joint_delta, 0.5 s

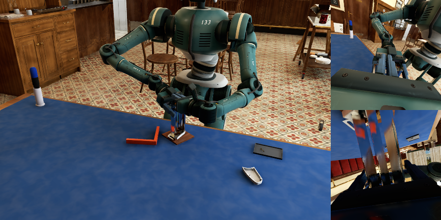R joints 64 34 -102 111 -13 -19 -102, 419 77 137, 40 85 -34, -91 43 -1, 100. L joints 48 20 -42 60 -51 103 -89, 446 55 211, -56 -83 -6, -83 56 0, 5. Torso joints 403. Base. Camera 1423 456 670, -81 -37 -44, -42 91 1

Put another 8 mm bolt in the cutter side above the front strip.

R500500500500500500500500 L488495495506491488490495 B500500500
